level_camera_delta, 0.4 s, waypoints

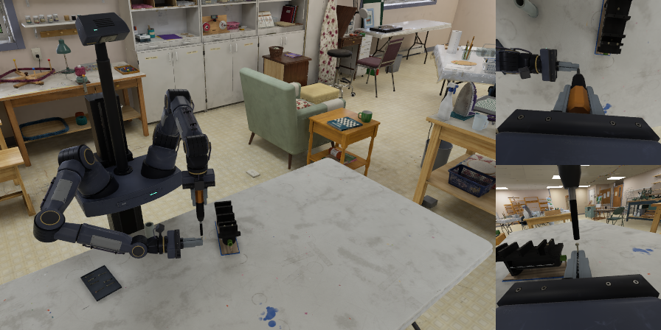R -175 953 1074, 98 6 19, 19 1 -98, 2. L -164 764 1073, -1 100 1, 98 0 19, 28. Base. Camera 1081, 1 50 87, 100 -1 0

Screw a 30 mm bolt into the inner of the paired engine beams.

R500500500500500500499 L501504500500500500472
